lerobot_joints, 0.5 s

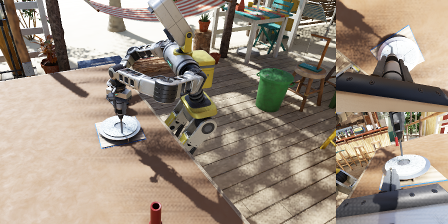R joints 61 49 -93 96 -11 47 -115, 379 -33 81, -14 98 -12, 99 14 0, 2. L joints 111 46 -105 111 -76 85 -68, 409 179 177, 0 0 -100, 77 -64 0, 33. Torso joints 337. Base. Camera 498 1232 873, -25 -79 -55, -96 28 4
{"right_j1.pos": 60.7, "right_j2.pos": 48.9, "right_j3.pos": -93.4, "right_j4.pos": 95.8, "right_j5.pos": -11.0, "right_j6.pos": 46.8, "right_j7.pos": -114.7, "right_grip.pos": 1, "left_j1.pos": 111.1, "left_j2.pos": 46.1, "left_j3.pos": -105.1, "left_j4.pos": 110.7, "left_j5.pos": -76.3, "left_j6.pos": 85.5, "left_j7.pos": -67.9, "left_grip.pos": 30, "t1.pos": 336.7, "forward.pos": 0.0, "left.pos": 0.0, "turn_left.pos": 0.0}

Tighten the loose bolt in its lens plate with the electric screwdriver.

{"right_j1.pos": 60.7, "right_j2.pos": 48.9, "right_j3.pos": -93.4, "right_j4.pos": 95.8, "right_j5.pos": -11.0, "right_j6.pos": 46.8, "right_j7.pos": -114.7, "right_grip.pos": 0, "left_j1.pos": 111.1, "left_j2.pos": 46.1, "left_j3.pos": -105.1, "left_j4.pos": 110.7, "left_j5.pos": -76.3, "left_j6.pos": 85.5, "left_j7.pos": -68.0, "left_grip.pos": 21, "t1.pos": 336.7, "forward.pos": -0.1, "left.pos": 0.0, "turn_left.pos": 0.0}
